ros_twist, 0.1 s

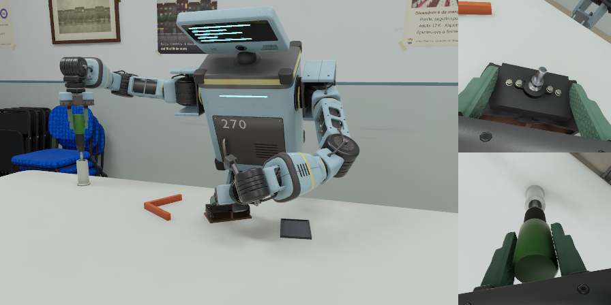R 315 -577 221, 0 0 -100, -71 70 0, 37. L 456 41 52, -71 -53 -46, -59 81 0, 79. Base. Camera 1408 363 397, -93 -31 -20, -32 95 0

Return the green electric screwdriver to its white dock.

right_twist: {linear: {x: 0.002, y: 0.006, z: -0.112}, angular: {x: -0.01, y: -0.01, z: -0.02}}
right_gripper: {position: 0.000}
left_twist: {linear: {x: 0.000, y: 0.000, z: 0.000}, angular: {x: 0.00, y: 0.00, z: 0.00}}
left_gripper: {position: 0.064}
cmd_vel: {linear: {x: 0.000, y: 0.000}, angular: {z: 0.00}}
